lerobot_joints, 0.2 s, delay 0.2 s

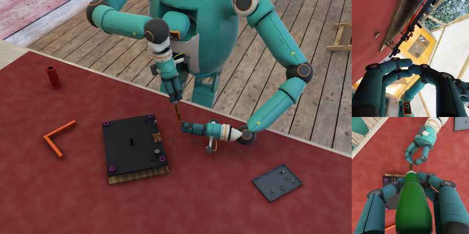R joints 97 15 -60 74 87 -91 27, 442 137 237, -4 19 -98, 64 76 12, 18, tips 0 -17 145, 12 21 146, -12 14 146. L joints 29 59 -49 85 -6 52 -89, 433 167 92, 26 -97 0, 58 16 80, 0, tips 0 4 128, 12 -4 130, -12 -3 130. Torso joints 475. Base. Camera 1147 494 918, -64 -31 -70, -44 90 1
{"right_j1.pos": 96.9, "right_j2.pos": 15.2, "right_j3.pos": -60.2, "right_j4.pos": 74.0, "right_j5.pos": 86.9, "right_j6.pos": -91.2, "right_j7.pos": 27.1, "right_grip.pos": 14, "right_thumb_x.pos": 0.0, "right_thumb_y.pos": -17.4, "right_thumb_z.pos": 145.0, "right_index_x.pos": 11.5, "right_index_y.pos": 20.8, "right_index_z.pos": 146.0, "right_middle_x.pos": -11.5, "right_middle_y.pos": 14.3, "right_middle_z.pos": 146.4, "left_j1.pos": 28.6, "left_j2.pos": 58.8, "left_j3.pos": -48.6, "left_j4.pos": 85.1, "left_j5.pos": -6.4, "left_j6.pos": 52.1, "left_j7.pos": -89.3, "left_grip.pos": 0, "left_thumb_x.pos": 0.0, "left_thumb_y.pos": 4.5, "left_thumb_z.pos": 128.1, "left_index_x.pos": 11.5, "left_index_y.pos": -4.4, "left_index_z.pos": 130.0, "left_middle_x.pos": -11.5, "left_middle_y.pos": -2.6, "left_middle_z.pos": 129.9, "t1.pos": 475.5, "forward.pos": 0.0, "left.pos": 0.0, "turn_left.pos": 0.0}

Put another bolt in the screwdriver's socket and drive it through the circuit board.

{"right_j1.pos": 96.6, "right_j2.pos": 15.1, "right_j3.pos": -60.3, "right_j4.pos": 74.1, "right_j5.pos": 86.7, "right_j6.pos": -91.0, "right_j7.pos": 27.1, "right_grip.pos": 2, "right_thumb_x.pos": 0.0, "right_thumb_y.pos": 5.0, "right_thumb_z.pos": 134.4, "right_index_x.pos": 11.5, "right_index_y.pos": -1.4, "right_index_z.pos": 137.2, "right_middle_x.pos": -11.5, "right_middle_y.pos": 1.8, "right_middle_z.pos": 141.5, "left_j1.pos": 28.6, "left_j2.pos": 58.8, "left_j3.pos": -48.6, "left_j4.pos": 85.1, "left_j5.pos": -6.4, "left_j6.pos": 52.1, "left_j7.pos": -89.3, "left_grip.pos": 0, "left_thumb_x.pos": 0.0, "left_thumb_y.pos": 3.4, "left_thumb_z.pos": 127.5, "left_index_x.pos": 11.5, "left_index_y.pos": -2.6, "left_index_z.pos": 129.1, "left_middle_x.pos": -11.5, "left_middle_y.pos": -2.0, "left_middle_z.pos": 129.6, "t1.pos": 475.6, "forward.pos": 0.0, "left.pos": 0.1, "turn_left.pos": 0.0}
